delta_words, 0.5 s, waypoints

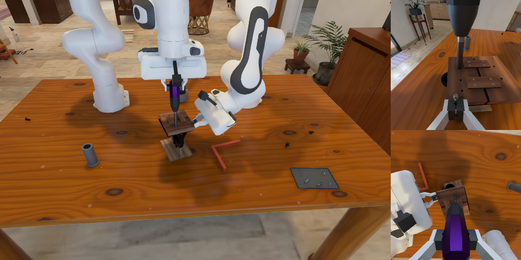R -64 358 665, -2 100 -2, -99 -3 -16, 32. L 9 517 684, -86 39 -32, -35 0 94, 2. Camera 669, 1 63 78, 100 -1 0

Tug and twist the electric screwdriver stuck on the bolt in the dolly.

R right 3 down 7 away 3 tipleft 1 close 9 L left 9 down 2 near 2 tipaway 0 close 2
